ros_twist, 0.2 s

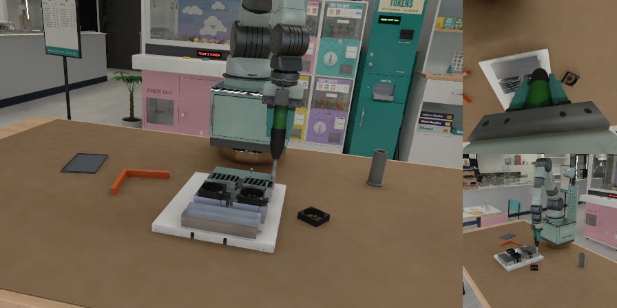R 288 104 175, 0 0 -100, 1 100 0, 37. Camera 1210 152 428, -93 -17 -33, -20 98 7

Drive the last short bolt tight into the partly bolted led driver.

twist: {linear: {x: 0.000, y: 0.000, z: 0.070}, angular: {x: 0.00, y: 0.00, z: 0.00}}
gripper: {position: 0.000}
